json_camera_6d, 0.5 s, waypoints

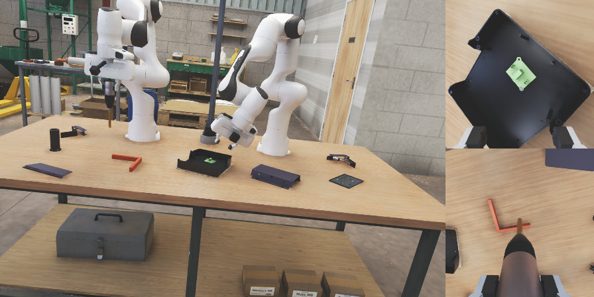R -438 -239 1273, -11 95 30, -96 -17 21, 37. L 7 -21 1461, -56 75 34, 80 39 44, 60. Camera 527, 10 -95 -30
{"right": {"position": [-0.438, -0.239, 1.273], "rotation": [-0.247, 0.263, -0.933, -0.963, -0.172, 0.206], "gripper": 0.037}, "left": {"position": [0.007, -0.021, 1.461], "rotation": [-0.199, -0.526, 0.827, 0.805, 0.394, 0.444], "gripper": 0.060}}

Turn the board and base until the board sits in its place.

{"right": {"position": [-0.438, -0.240, 1.273], "rotation": [-0.247, 0.263, -0.933, -0.963, -0.172, 0.206], "gripper": 0.027}, "left": {"position": [-0.035, -0.017, 1.472], "rotation": [0.208, -0.270, 0.940, 0.943, 0.311, -0.119], "gripper": 0.060}}
